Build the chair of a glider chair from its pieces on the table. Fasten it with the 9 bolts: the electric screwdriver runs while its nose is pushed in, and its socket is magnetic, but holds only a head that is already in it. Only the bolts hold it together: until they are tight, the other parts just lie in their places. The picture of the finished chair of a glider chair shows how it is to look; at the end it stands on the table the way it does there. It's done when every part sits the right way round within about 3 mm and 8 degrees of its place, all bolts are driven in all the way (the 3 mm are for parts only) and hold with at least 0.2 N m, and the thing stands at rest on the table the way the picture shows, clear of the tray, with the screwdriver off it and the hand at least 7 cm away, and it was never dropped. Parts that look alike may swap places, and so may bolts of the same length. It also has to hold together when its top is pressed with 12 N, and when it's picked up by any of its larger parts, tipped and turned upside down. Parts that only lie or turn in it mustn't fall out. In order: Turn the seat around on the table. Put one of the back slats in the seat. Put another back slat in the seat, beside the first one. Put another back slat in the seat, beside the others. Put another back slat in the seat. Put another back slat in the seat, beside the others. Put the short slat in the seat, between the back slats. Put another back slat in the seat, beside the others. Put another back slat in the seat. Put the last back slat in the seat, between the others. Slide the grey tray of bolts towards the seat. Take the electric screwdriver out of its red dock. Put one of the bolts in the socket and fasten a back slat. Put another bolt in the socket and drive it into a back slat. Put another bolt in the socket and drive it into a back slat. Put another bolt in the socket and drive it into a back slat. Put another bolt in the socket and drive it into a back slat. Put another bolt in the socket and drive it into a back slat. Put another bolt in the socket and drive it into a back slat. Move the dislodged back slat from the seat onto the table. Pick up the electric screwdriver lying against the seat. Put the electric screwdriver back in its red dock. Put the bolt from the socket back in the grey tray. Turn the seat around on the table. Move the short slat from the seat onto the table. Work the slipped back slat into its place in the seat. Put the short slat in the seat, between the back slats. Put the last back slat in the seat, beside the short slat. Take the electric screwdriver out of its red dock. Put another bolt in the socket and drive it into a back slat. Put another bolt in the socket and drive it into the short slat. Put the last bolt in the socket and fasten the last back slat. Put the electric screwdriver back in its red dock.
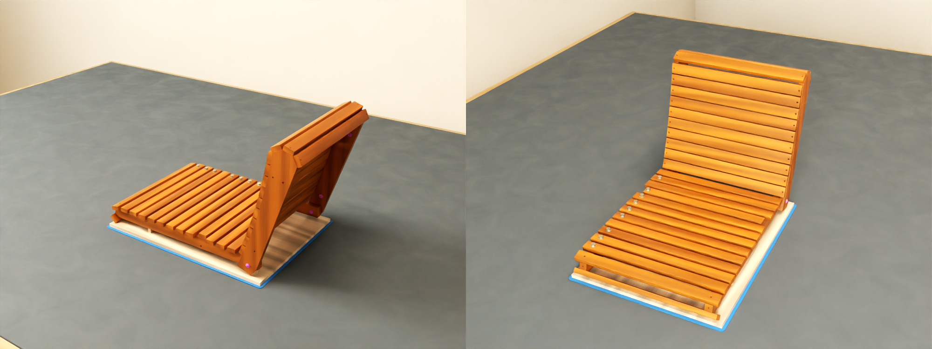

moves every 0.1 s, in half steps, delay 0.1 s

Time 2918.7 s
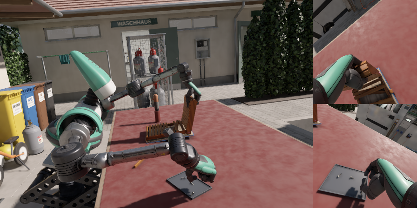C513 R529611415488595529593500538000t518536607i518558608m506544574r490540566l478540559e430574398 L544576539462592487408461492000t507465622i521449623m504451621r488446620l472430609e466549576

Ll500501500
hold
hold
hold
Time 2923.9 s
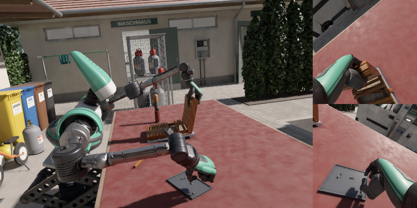C513 R529611415488595529593500538000t518536607i518558608m506544574r490540566l478540559e430574398 L546576540461591485409459492000t508464622i521449622m504450621r488447620l472431609e464549563

hold
hold
hold
hold
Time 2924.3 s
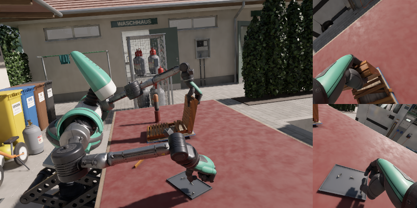C513 R529611415488595529593500538000t518536607i518558608m506544574r490540566l478540559e430574398 L546576540461591485409459492000t508464622i521449622m504450621r488447620l472431609e464549563

Ll501501500
hold
hold
hold
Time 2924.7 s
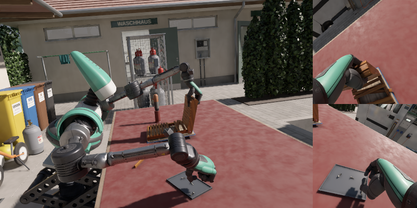C513 R529611415488595529593500538000t518536607i518558608m506544574r490540566l478540559e430574398 L546576540461591485409459492000t508464622i521449622m504450621r488447620l473431609e464549563

hold
Lm501514490
hold
hold
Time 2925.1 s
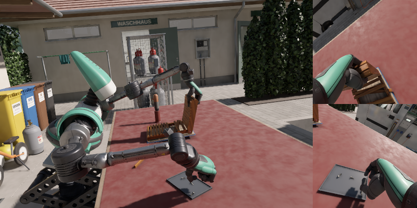C513 R529611415488595529593500538000t518536607i518558608m506544574r490540566l478540559e430574398 L546576540461591485409459492000t508464622i521449622m504450621r488447620l473431609e464549563

Lt508463481
hold
hold
hold
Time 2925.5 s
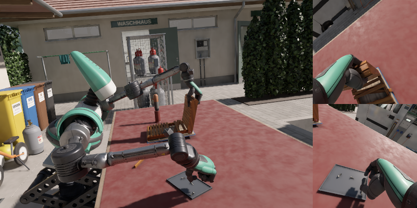C513 R529611415488595529593500538000t518536607i518558608m506544574r490540566l478540559e430574398 L546576540461591485409459492000t508464622i521449622m504450621r488447620l473431609e464549563

hold
hold
Lt509463481
hold
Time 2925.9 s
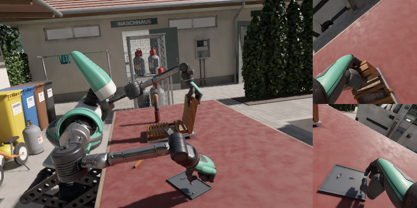C513 R529611415488595529593500538000t518536607i518558608m506544574r490540566l478540559e430574398 L546576540461591485409459492000t508464622i521449622m504450621r488447620l473431609e464549563

Lm501515490
hold
hold
Ll499500500
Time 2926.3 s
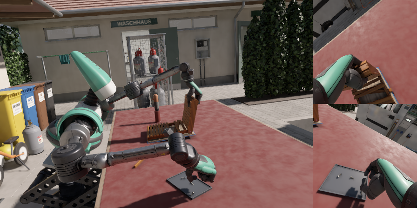C513 R529611415488595529593500538000t518536607i518558608m506544574r490540566l478540559e430574398 L546576540461591485409460492000t508464622i521449622m505450621r488447620l473431609e464549563

hold
Ll500501500
hold
hold
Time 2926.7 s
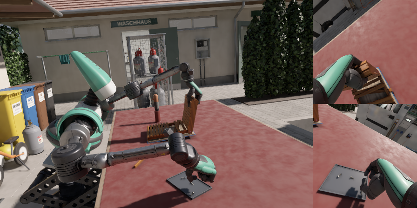C513 R529611415488595529593500538000t518536607i518558608m506544574r490540566l478540559e430574398 L546576540461591486409460492000t509464622i521449622m505450621r488447620l472431609e464549563

hold
hold
hold
hold
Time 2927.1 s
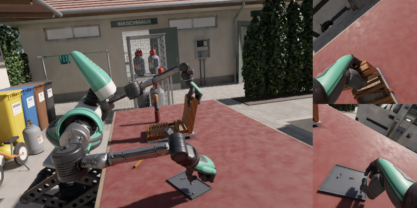C513 R529611415488595529593500538000t518536607i518558608m506544574r490540566l478540559e430574398 L546576540461591485409459492000t509464622i521449622m505450621r488447620l473432609e464549563

hold
hold
hold
hold
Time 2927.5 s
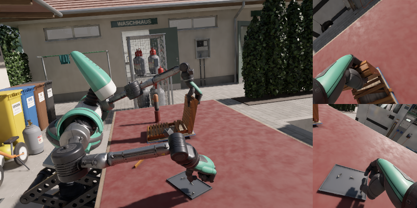C513 R529611415488595529593500538000t518536607i518558608m506544574r490540566l478540559e430574398 L546576540461591485409459492000t509464622i521449622m505450621r488447620l473432609e464549563

hold
hold
hold
hold
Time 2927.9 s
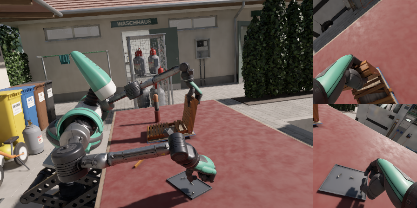C513 R529611415488595529593500538000t518536607i518558608m506544574r490540566l478540559e430574398 L546576540461591485409459492000t509464622i521449622m505450621r488447620l473432609e464549563

hold
hold
hold
hold
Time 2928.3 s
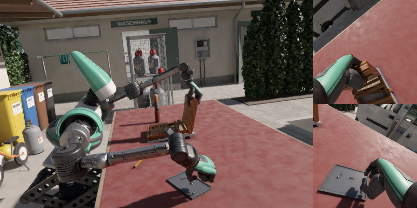C513 R529611415488595529593500538000t518536607i518558608m506544574r490540566l478540559e430574398 L546576540461591486409459492000t509464622i521449622m505450621r488447620l473432609e464549563

hold
Ll501501500
hold
hold
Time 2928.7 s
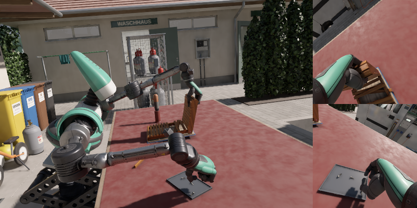C513 R529611415488595529593500538000t518536607i518558608m506544574r490540566l478540559e430574398 L546576540461591486409459492000t509464622i521449622m505450621r488447620l473432609e464549563

hold
hold
hold
hold
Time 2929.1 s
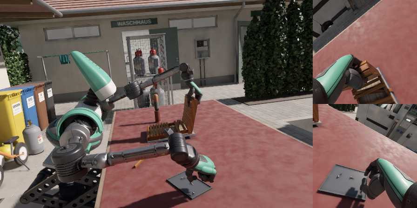C513 R529611415488595529593500538000t518536607i518558608m506544574r490540566l478540559e430574398 L546576540461591485409459492000t509464622i521449622m505450621r488447620l473432609e464549563

hold
hold
hold
hold
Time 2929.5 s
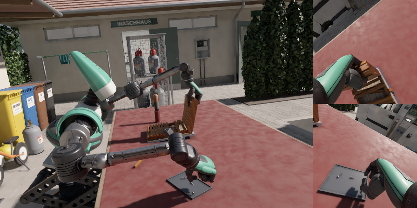C513 R529611415488595529593500538000t518536607i518558608m506544574r490540566l478540559e430574398 L546576540461591485409459492000t509464622i521449622m505450621r488447620l473432609e464549563

hold
hold
Lr499500500
hold
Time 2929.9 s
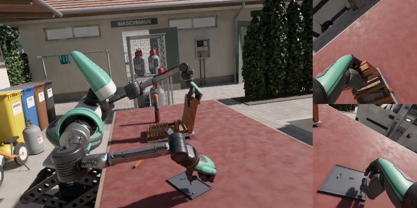C513 R529611415488595529593500538000t518536607i518558608m506544574r490540566l478540559e430574398 L546576540461591485409459492000t509464622i521449622m505450621r488447620l473432609e464549563

hold
hold
hold
Lt509464481
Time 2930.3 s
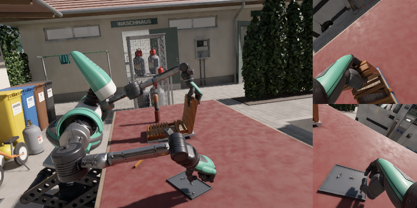C513 R529611415488595529593500538000t518536607i518558608m506544574r490540566l478540559e430574398 L546576540461591486409459492000t509464622i521449622m505450621r487447620l473432609e464549563

hold
hold
hold
hold
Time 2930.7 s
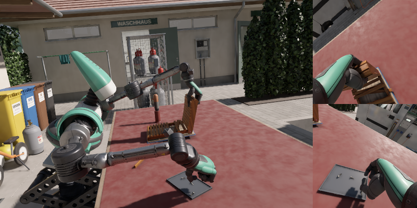C513 R529611415488595529593500538000t518536607i518558608m506544574r490540566l478540559e430574398 L546576540461591486409459492000t509465622i521449622m505450621r487447620l473432609e464549563

hold
hold
hold
hold
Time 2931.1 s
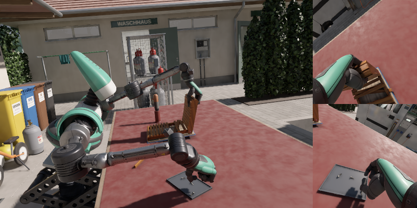C513 R529611415488595529593500538000t518536607i518558608m506544574r490540566l478540559e430574398 L546576540461591485409459492000t509465622i521449622m505450621r487447620l473432609e464549563

hold
hold
hold
hold
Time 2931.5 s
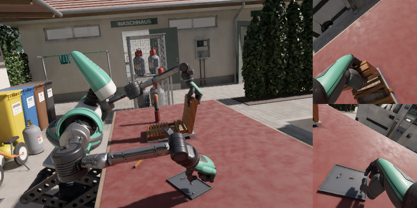C513 R529611415488595529593500538000t518536607i518558608m506544574r490540566l478540559e430574398 L546576540461591485409459492000t509465622i521449622m505450621r487447620l473432609e464549563

hold
hold
hold
hold
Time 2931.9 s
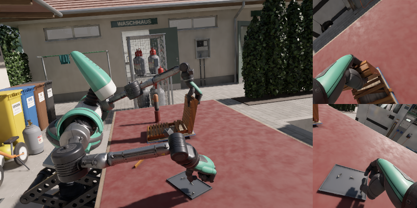C513 R529611415488595529593500538000t518536607i518558608m506544574r490540566l478540559e430574398 L546576540461591486409459492000t509465622i521449622m505450621r487447620l473432609e464549563

hold
hold
Lm501515489
Lt508464482
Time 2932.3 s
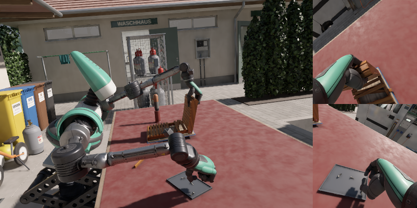C513 R529611415488595529593500538000t518536607i518558608m506544574r490540566l478540559e430574398 L546576540461591486409459492000t509465622i521449622m505450621r487447620l473432609e464549563

hold
hold
hold
Lr500501500
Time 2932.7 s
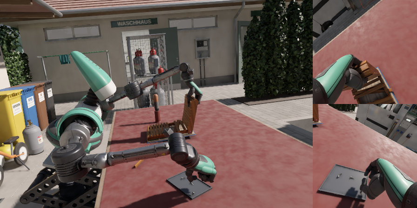C513 R529611415488595529593500538000t518536607i518558608m506544574r490540566l478540559e430574398 L546576540461591485409459492000t509465622i521449622m504450621r487447620l473432609e464549563

Ll500501500
hold
hold
hold
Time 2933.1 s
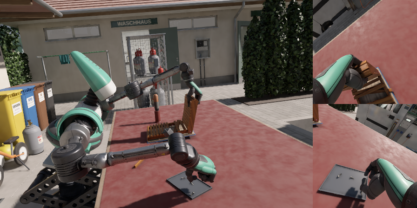C513 R529611415488595529593500538000t518536607i518558608m506544574r490540566l478540559e430574398 L546576540461591485409459492000t509465622i521449622m504450621r487447620l472432609e464549563

hold
hold
Lm501515490
hold
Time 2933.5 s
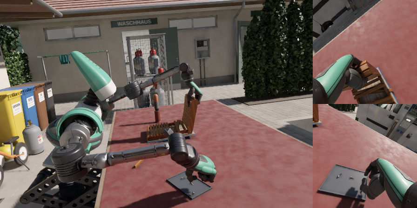C513 R529611415488595529593500538000t518536607i518558608m506544574r490540566l478540559e430574398 L546576540461591486409459492000t509465622i521449622m504450621r487447620l472432609e464549563

hold
hold
Ll501501500
hold
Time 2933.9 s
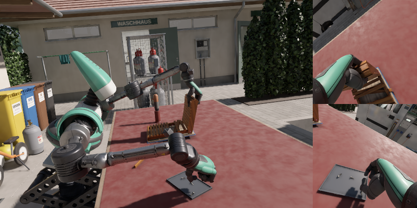C513 R529611415488595529593500538000t518536607i518558608m506544574r490540566l478540559e430574398 L546576540461591486409459492000t509465622i521449622m505450621r487447620l472432609e464549563

hold
hold
hold
hold
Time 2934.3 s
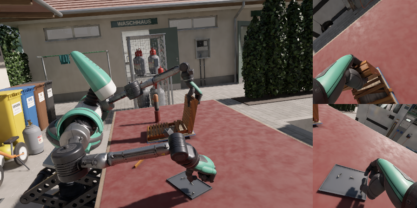C513 R529611415488595529593500538000t518536607i518558608m506544574r490540566l478540559e430574398 L546576540461591486409459492000t509465622i521449622m505450621r487447620l473432609e464549563

Lr500501500
hold
hold
Lr501502499
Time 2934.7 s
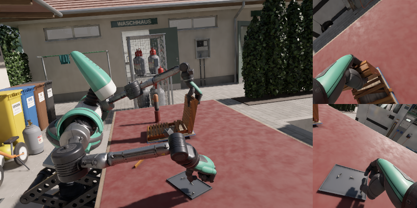C513 R529611415488595529593500538000t518536607i518558608m506544574r490540566l478540559e430574398 L546576540461591486409459492000t509465622i521449622m505450621r487447620l473432609e464549563

hold
hold
hold
Li499510496
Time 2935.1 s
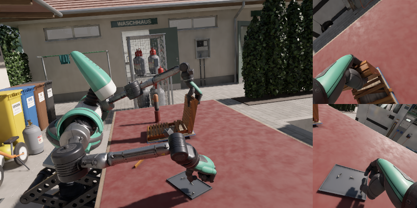C513 R529611415488595529593500538000t518536607i518558608m506544574r490540566l478540559e430574398 L546576540461591486409459492000t509465622i521449622m505450621r488448619l473432609e464549563

hold
hold
Lt507464482
Li500511496
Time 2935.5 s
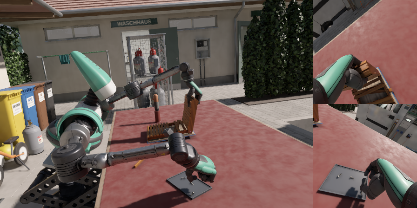C513 R529611415488595529593500538000t518536607i518558608m506544574r490540566l478540559e430574398 L546576540461591486409459492000t509465622i520449622m505450621r488448619l473432609e464549563

hold
hold
Li500511495
Lr499500500
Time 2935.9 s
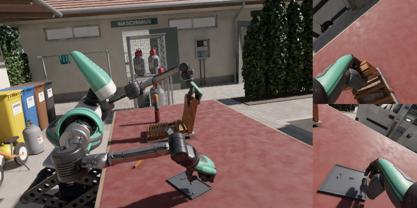C513 R529611415488595529593500538000t518536607i518558608m506544574r490540566l478540559e430574398 L546576540461591486409459492000t509465622i520449623m505450621r488448619l473432609e464549563

hold
Li500509496
hold
hold
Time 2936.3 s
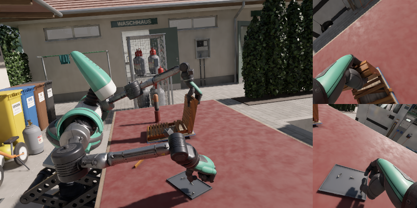C513 R529611415488595529593500538000t518536607i518558608m506544574r490540566l478540559e430574398 L546576540461591486409459492000t508465622i520451622m505450621r487448619l472432609e464549563

hold
Li500508497r501501500
hold
hold
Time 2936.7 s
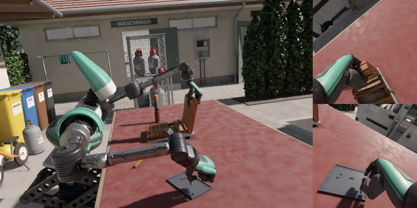C513 R529611415488595529593500538000t518536607i518558608m506544574r490540566l478540559e430574398 L546576540461591486409459492000t509465622i520451621m505450621r487448619l472432609e464549563

Li500509497
hold
hold
hold
